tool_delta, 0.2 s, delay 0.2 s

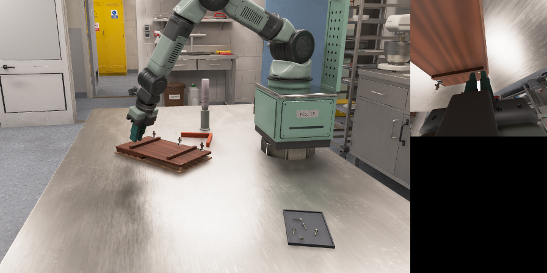R -241 370 1214, -33 91 25, -61 0 -79, 12. Camera 443, 0 29 96, 100 0 0

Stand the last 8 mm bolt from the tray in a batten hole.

R553514456505511511500
